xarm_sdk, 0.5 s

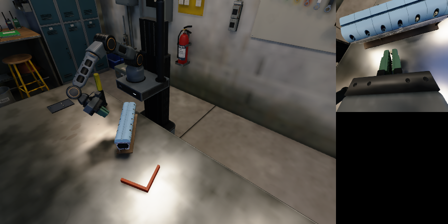R 499 267 870, -45 59 -67, 78 62 3, 6. Base. Camera 835 1017 1476, -60 -51 -62, -66 75 2
arm.set_servo_cartesian([499.2, 267.5, 869.6, 177.6, -47.8, 130.2])
arm.set_gripper_position(54)
base.move(0.0, 0.0, 0.0)

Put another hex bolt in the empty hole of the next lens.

arm.set_servo_cartesian([478.1, 341.4, 870.8, 175.9, -59.4, 138.3])
arm.set_gripper_position(0)
base.move(-0.1, 0.0, 0.0)
